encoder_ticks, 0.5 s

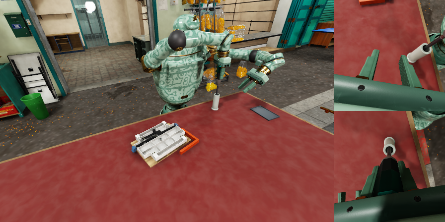R joints 138 -8 -95 89 153 -98 43, 378 122 243, 0 0 -100, -99 17 0, 33. L joints 100 54 -77 93 158 -95 142, 521 178 201, -18 -70 -69, -97 25 0, 39. Torso joints 198. Base. Camera 1079 -533 598, -77 32 -55, 41 91 -5
3614,1951,967,3058,3785,931,2539,33,3184,2665,1169,3112,3851,964,3661,39,198,0,0,2048

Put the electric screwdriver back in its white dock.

3536,1940,920,3106,3666,1015,2549,0,3184,2665,1169,3112,3852,964,3661,39,198,0,0,2048
